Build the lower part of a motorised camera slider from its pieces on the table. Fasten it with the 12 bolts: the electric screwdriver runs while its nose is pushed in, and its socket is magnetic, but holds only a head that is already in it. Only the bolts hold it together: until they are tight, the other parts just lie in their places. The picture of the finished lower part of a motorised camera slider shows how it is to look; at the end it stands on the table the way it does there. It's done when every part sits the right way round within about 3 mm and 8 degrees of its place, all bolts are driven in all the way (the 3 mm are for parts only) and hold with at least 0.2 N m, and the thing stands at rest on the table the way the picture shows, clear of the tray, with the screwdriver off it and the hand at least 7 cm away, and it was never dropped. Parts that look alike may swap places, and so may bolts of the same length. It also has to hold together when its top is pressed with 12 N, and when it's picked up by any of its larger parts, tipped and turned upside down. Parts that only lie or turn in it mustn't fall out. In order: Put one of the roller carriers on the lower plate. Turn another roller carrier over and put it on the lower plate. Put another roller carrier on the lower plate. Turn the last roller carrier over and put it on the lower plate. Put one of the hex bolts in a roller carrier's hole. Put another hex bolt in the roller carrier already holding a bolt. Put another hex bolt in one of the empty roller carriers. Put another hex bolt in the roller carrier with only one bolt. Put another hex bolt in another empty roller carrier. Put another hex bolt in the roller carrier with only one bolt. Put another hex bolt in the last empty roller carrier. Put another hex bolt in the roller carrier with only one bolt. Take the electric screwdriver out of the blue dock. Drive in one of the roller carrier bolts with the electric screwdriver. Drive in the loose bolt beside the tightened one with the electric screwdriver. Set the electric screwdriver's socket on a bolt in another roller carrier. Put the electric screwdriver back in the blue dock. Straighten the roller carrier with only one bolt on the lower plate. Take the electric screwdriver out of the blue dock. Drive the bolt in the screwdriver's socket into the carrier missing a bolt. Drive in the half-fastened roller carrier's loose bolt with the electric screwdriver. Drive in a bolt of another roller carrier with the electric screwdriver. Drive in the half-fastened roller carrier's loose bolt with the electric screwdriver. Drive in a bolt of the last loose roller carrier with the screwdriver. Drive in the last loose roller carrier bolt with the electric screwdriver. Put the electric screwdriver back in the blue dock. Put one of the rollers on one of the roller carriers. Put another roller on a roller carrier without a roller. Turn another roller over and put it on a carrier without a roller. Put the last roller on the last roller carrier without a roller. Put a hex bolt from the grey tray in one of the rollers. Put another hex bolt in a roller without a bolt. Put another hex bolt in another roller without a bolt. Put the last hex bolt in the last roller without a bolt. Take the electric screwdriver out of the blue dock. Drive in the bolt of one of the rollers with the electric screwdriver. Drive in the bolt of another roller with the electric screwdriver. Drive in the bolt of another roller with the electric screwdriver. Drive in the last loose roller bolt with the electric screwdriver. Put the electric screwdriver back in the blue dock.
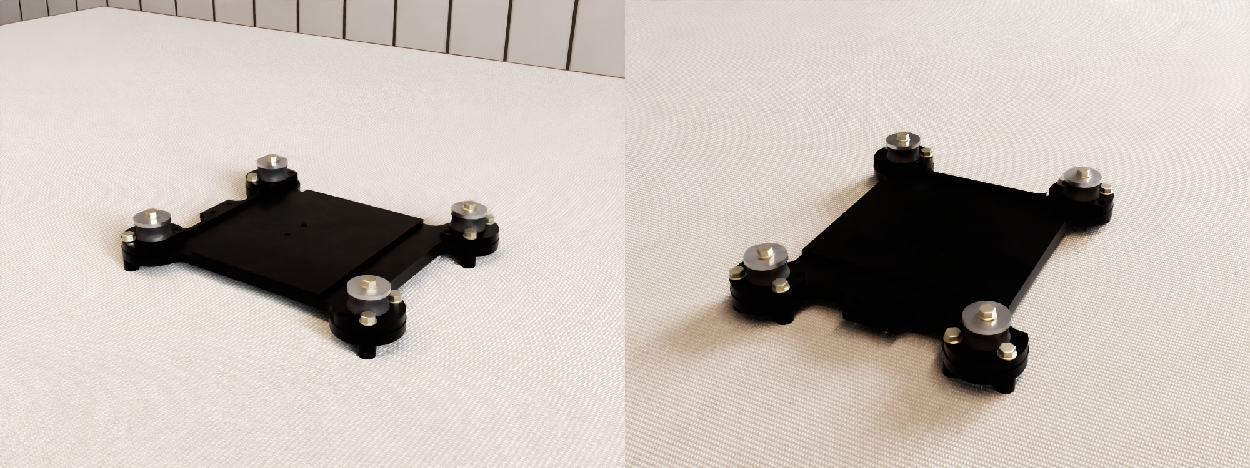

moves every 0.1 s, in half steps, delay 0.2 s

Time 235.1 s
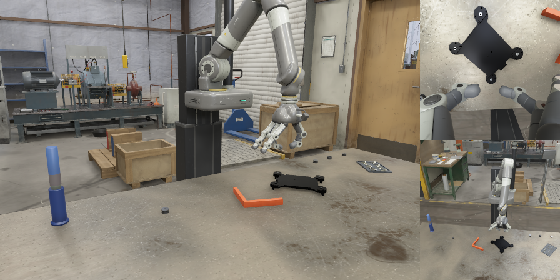C513 R575574542500600499408500461036t500469658i530625657m500529660r470625657e554420589

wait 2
B500500499
R497500497 B499500495
R492500494500502500500 B498500488
R485500489500504500500 B496500480
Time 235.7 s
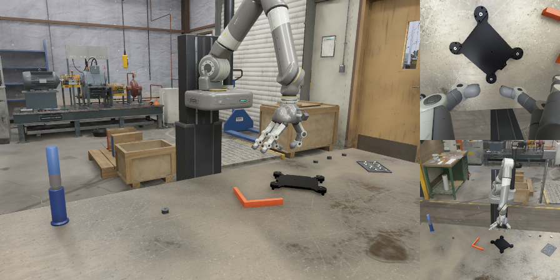C513 R574574542500600499408500461036t500469658i530625657m500529660r470625657e554420589

R480500486500506500500 B495500474
R480498486500506500500 B494500468
R481500487500504500500 B493500462
R480500488500504500500 B492500456
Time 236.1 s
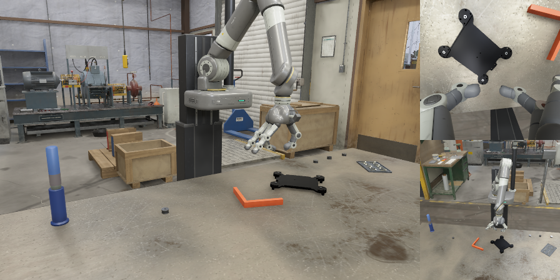C513 R566574538500600499405500469036t500469658i530625657m500529660r470625657e550420586

R478500490500506500500 B491500450
R481500490500506500500 B491501445
R479500491500506500500 B490501440
R481500493 B488501436
